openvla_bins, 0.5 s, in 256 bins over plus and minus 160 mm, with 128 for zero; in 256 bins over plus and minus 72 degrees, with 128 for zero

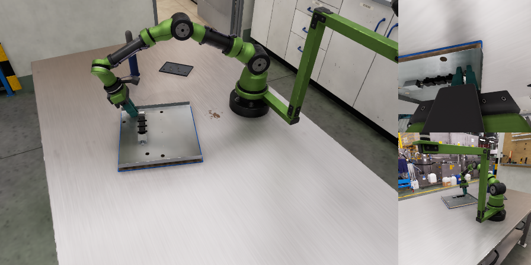R -259 -80 1159, 37 65 67, -16 -67 73, 11. Camera 752, 0 -74 -67

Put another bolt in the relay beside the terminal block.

137 91 129 129 135 150 30
